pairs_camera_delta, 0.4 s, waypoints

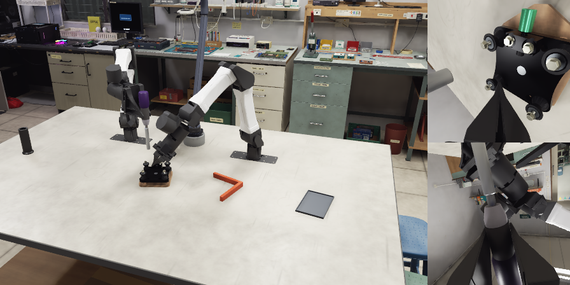R -254 -101 1489, 75 37 -55, 66 -30 69, 31. L -228 81 1522, -64 75 18, 77 63 9, 0. Camera 777, -1 -91 -41

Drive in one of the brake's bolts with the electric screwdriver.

R: position x=+17 y=+17 z=+23 rotation rx=+0.5 ry=-3.5 rz=-1.6 grip=-10 | L: position x=+0 y=+0 z=+0
